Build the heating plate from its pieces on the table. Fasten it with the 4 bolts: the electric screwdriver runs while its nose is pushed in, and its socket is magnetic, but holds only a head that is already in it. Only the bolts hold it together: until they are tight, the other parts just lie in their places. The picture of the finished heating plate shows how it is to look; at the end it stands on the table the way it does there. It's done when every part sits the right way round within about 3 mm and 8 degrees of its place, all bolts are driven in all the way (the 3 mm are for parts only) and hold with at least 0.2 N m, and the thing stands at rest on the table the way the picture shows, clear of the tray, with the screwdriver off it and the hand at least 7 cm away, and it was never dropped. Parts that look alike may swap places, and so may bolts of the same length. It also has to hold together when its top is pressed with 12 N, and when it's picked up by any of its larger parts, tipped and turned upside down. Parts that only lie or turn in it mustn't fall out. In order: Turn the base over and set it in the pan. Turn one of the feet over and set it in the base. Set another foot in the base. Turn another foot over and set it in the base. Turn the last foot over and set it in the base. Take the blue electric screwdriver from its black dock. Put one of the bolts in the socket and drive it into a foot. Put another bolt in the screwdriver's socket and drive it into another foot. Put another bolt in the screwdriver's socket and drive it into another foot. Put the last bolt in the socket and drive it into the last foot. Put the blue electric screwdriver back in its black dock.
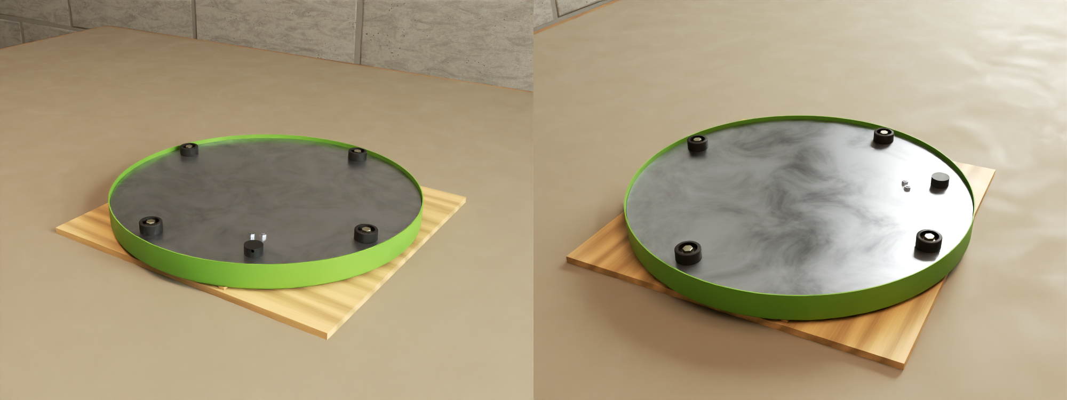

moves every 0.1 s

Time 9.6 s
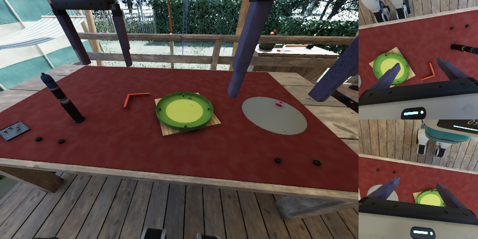C544 R542530297501600499401501512128e601496272 L441535354502600500400502506128e409500295

hold
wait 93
R500496500 L500496500
R500490500e500490500 L500490500e500490500
R500485500e501483500 L500484500e498483500
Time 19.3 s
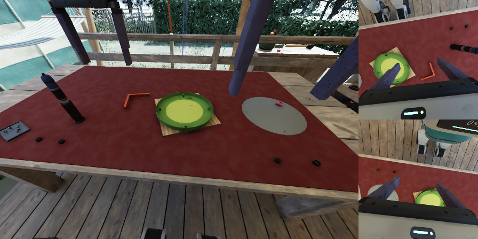C544 R543529297501600499401501512128e600496272 L441534354502600500400502507128e409500295

R500480500e501479500 L500480500e498479500
R500476500e500476500 L500477500e499476500
R500472500e500471500 L500472500e500471500
R500469499e501468501 L500468500e499468500
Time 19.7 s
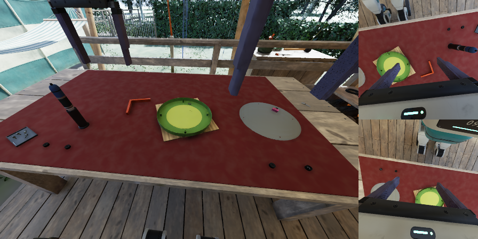C544 R543529297501600499401501512128e600494272 L441534354502600500400502507128e409498294

R500467500e502465502 L500466500e497465501
R500466500e503463503 L500466500e495464503
R500466500e505461505 L500466501e493463505
R500469500e507462508 L500469501e490463506
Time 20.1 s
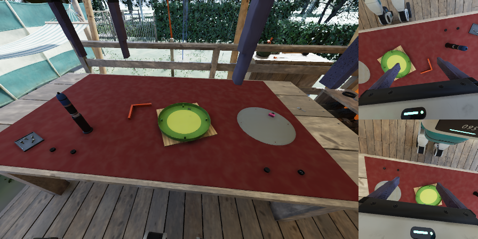C544 R543524297501600499401501512128e599491269 L441529354502600501400502506128e412495293

R500471500e508465511 L501471501e487465507
R500475500e509467513 L501475501e486468509
R500480500e510472514 L501479501e485471509
R500485500e510478515 L500485501e485477509
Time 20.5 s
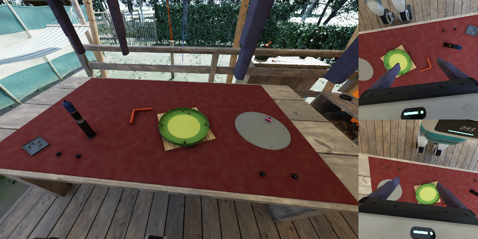C544 R542522297500600500401500512128e598490269 L441527354502600501400502507128e412494293

R500491501e510484513 L500492502e485484509
R500497501e508490511 L500497501e487490508
Re506494507 Le491495505
hold
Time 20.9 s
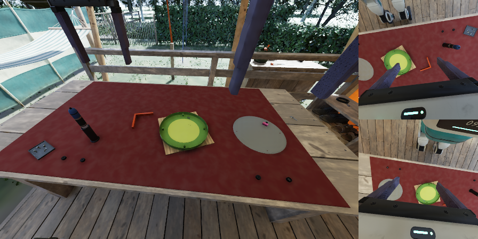C544 R542530297501600500401501512128e601496272 L441535354502600500400502507128e409500294

hold
hold
hold
hold
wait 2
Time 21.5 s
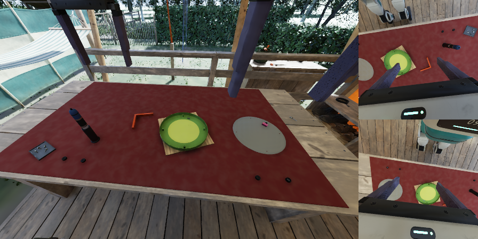C544 R542530297501600499401501512128e601496272 L441535354502600500400502506128e409500295

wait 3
B500500499
R502500499 L503500501 B499500493
R505500497500502500500 L509500504500502500500 B498500482
R510500494500504500500 L517500506500504500500 B497500470
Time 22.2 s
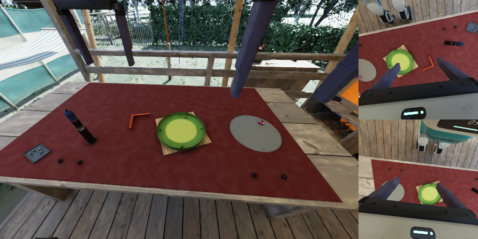C544 R544530296501600499401501514128e601496273 L444535355502600500400502509128e410500294

R514500493500504500500e511499490 L522499507500504500500 B496500460
R514499493500504500500 L523499507500504500500 B495500451
R512499493500504500500 L521500506500504500500 B495500443
R511500493500504500500e510500489 L519500506501504500500 B494501436
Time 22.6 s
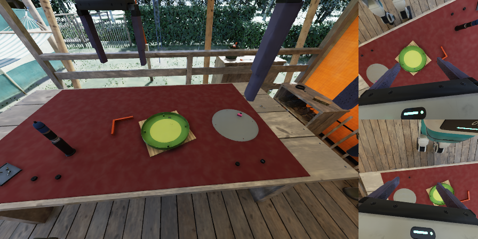C544 R549530293501600500402501521128e605497270 L453535358502600499401502515128e417499297

R510500494500504500500 L518500506501504500500 B493501430
R508499494500503500500 L515499503501503500500 B493500426
R506499495500502500500 L512499502500502501500 B493500424
R504500497 L508500503 B493501424
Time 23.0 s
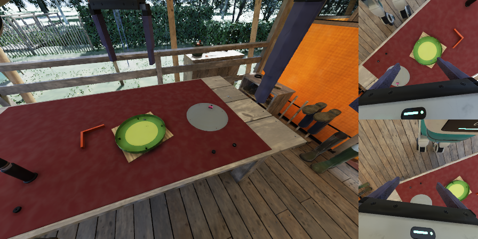C544 R552530291501600500403501525128e609497264 L459535360502600499402502519128e427499300

R502500499500501500500 L503501501501501500500 B493501425
L499500500 B493500427
R498500501500499500500 L496499499 B493500431
R496500502 L494499498500498500500 B494501438
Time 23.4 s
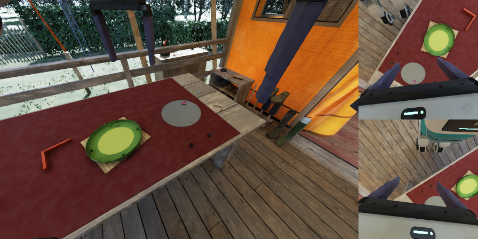C544 R552530291500600500403500525128e608497267 L459535360501600500402501519128e424499299

R493500504500498500500 L488500498500497500500 B495501445
R490499506500497499500 L483501497500497499500 B495500453
R490500506500497499500 L483500496500497499500 B496500463
R490500506500496500500 L482499494500496500500 B498500474
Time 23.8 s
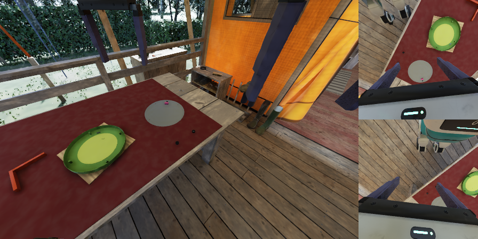C544 R549530293501600500402501520128e606496268 L452535358502600500401502514128e419499298

R488500508500495500500 L478500493500495500500 B499500485
R486500508500495500500 L476501493500495500500 B501500493
R488500506500496500500 L480500493500497500500 B510500492
R496500503500499500500 L492500497 B524499484
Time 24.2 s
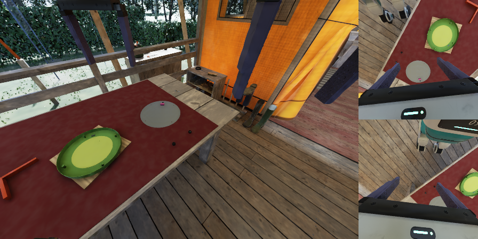C543 R544530296501600500401501514128e603496271 L444535355502600501400502509128e411500297

R505502501499502500500 L507501505499501500500 B538499474
R510502500499503501500 L517502509499503500500 B548499466
R509501497500503501500 L517502508499503500500 B555498461
R507500495500503500500 L512500505500502500500 B558498459
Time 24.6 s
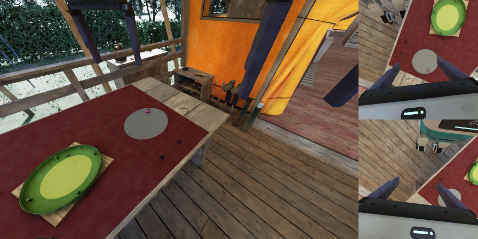C544 R547530294500600500402500518128e603496267 L449535357502600500401502512128e414500293

R505500497 L508500503500502501500 B556498460
L502500501 B550498464
R498499500500499500500 L496500497500499500500 B540498471
R495499501500498500500 L491499494501498499500 B528499479
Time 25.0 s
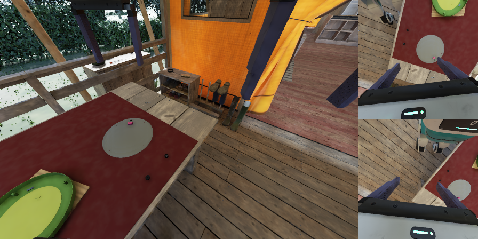C544 R547530294500600499402501518128e604496267 L449536357501600499401501512128e416500295

R491499502500497500500 L485498493501497499500 B514500489
R488499504501496500500 L480498492500496500500 B503500500
R486499505501496499500 L478499490500495500500 B499500510
R487499505501496499500 L478499490501495500500e479499489 B499500520
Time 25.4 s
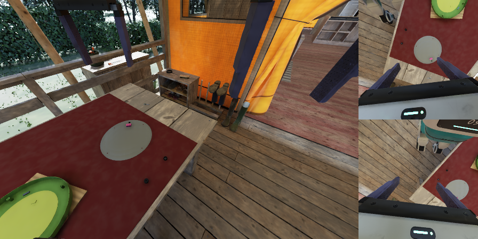C543 R542530297501600500401501513128e601496271 L441535354502600500400502506128e410501297

R487500507500495500500 L479500492500496500500 B500500529
R487500507500495500500 L480501492499496500500 B501500538
R488500506500496500500 L481500491500496500500 B501500546
R488500505500497500500 L482500491500496500500e484498489 B501500553
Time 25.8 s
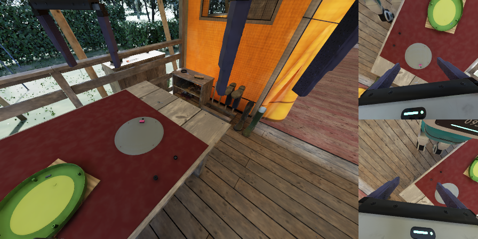C544 R537530300501600499400501506128e597495273 L432535350501600501400501500128e403501293

R489500504500497500500 L484500492500497499500 B501500560
R491500503500497500500 L485499493500497500500 B501500566
R491500503500497500500 L487500493499497500500 B501500570
R492500503501497501500 L489500494499498500500e492498493 B501500574
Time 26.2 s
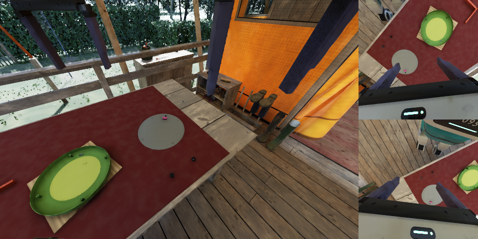C544 R533530302501600499400501501128e594494274 L426535347502600500400502495128e398501290

R494500502 L491499495500498500500 B501500577
R495500501500499500500 L493499495 B500500578
R497500501500499500500 L495500497500499500500 B500500579
L497500499 B501500578
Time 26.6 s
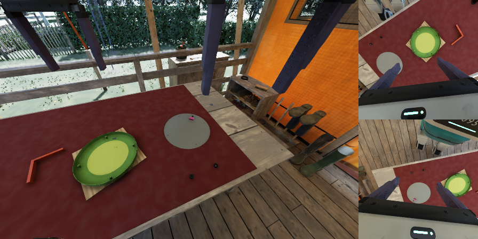C544 R531531302501600499400501499128e593495275 L423536345502600501400502493128e395501288

L500500500 B501500576
R502500500 L503500501 B501500572
R503500498500501500500 L505500502500501501500 B501500568
R505500498500502500500 L508500504500502501500 B500500562
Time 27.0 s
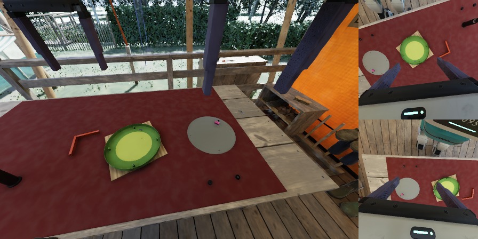C544 R532531302501600499400501500128e593495276 L424536346501600501400502494128e395501288

R507500498500502500500 L510500505500502500500 B500500556
R508500497500502500500 L512499506500502500500 B501500549
R509500496500503500500 L514499507500503500500 B501500541
R510500496500504500500 L515500508500504500500 B500500533
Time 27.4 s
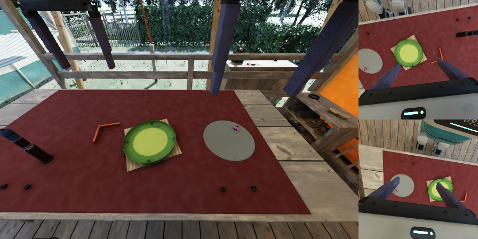C544 R536531300501600499400501504128e595495275 L430536349502600501400502498128e399500289

R511500495500504500500 L517500508500504500500e515502510 B500500524
R512500495500503500500 L518500508500503500500 B500500514
R513500495500504500500 L519501509500504500500
R512500495500504500500 L519500508500504501500
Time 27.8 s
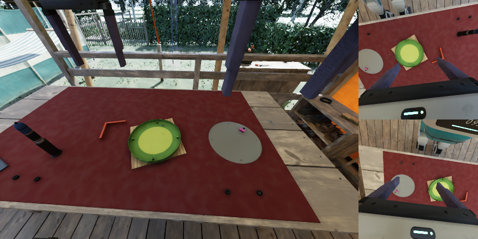C544 R541530298501600500401501510128e598496274 L438535353502600500400502504128e405500292

R509500495500503500500 L514500505500503501500
L507500503
R501500499 L502500502
R500500500
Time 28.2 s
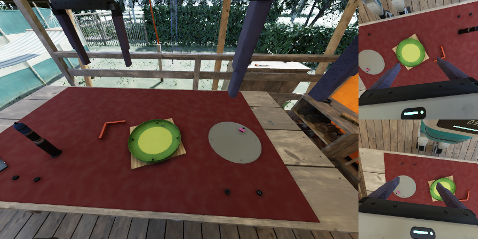C544 R542530297501600500401501512128e601496272 L441535354501600500400501506128e409499294

hold
hold
hold
hold
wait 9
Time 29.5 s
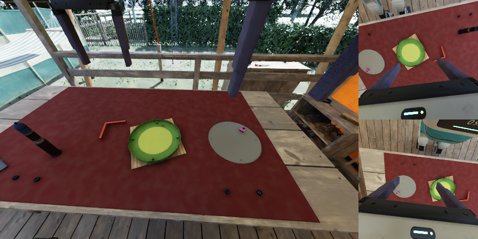C544 R542530297501600499401501512128e600496273 L441535354501600500400501506128e409499294

R503504503501506500460e504499496
R507511509501516501460
R511518516502525502460e512504492
R514523520503532502500
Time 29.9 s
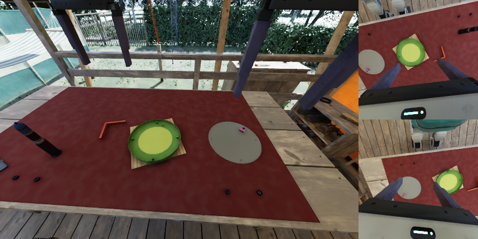C544 R545536301499600502408499540096e604497270 L441535354501600500400501506128e409499294

R515525521504536502460
R515525522504537502464
R516525523504537502500
R516526524504537502500e510507494
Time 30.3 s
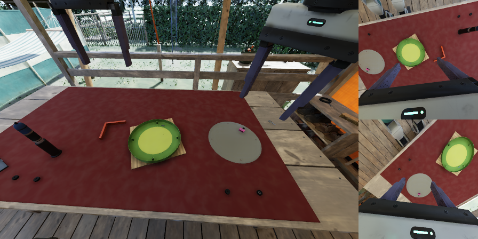C544 R551548310499600508445493583088e609501268 L441535354501600500400501506128e409499294

R516527524505537503500
R516526524506536503500
R517527524506536502500
R518527524506537502500e504506499
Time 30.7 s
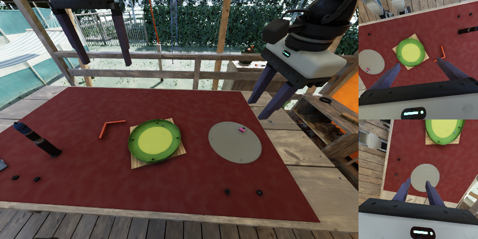C544 R556560321502599516499484599052e613505267 L441535354501600500400501506128e409499294

R518528524506537502500
R519527525507536502500
R519528525509536502500
R519529525510536503500
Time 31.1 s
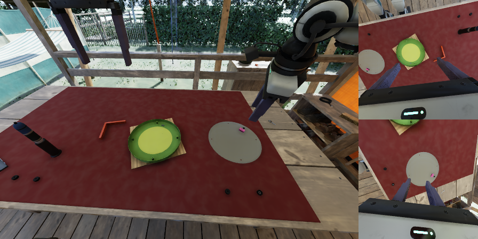C544 R563573334510596524552474582052e613508268 L441534354501600500400501506128e409499294

R519530526510536503500e499507507
R520530527511536503500
R520531527512535503500
R521532527514534503500
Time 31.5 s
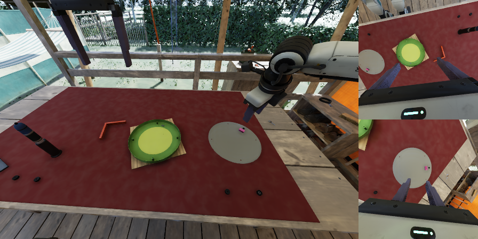C544 R572587347521592532587467537052e612513272 L441535354501600500400501506128e408499294

R522532528515534503500
R523533529516534503500
R523534530517532504500
R523534531518531504500e489520515
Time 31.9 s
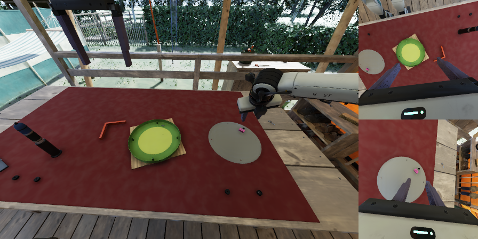C544 R583602362535585539594470482052e609521278 L441535354501600500400501506128e409499294

R522534531519530505500
R522533532521528505500
R523533531521526505500
R522534528520524505500
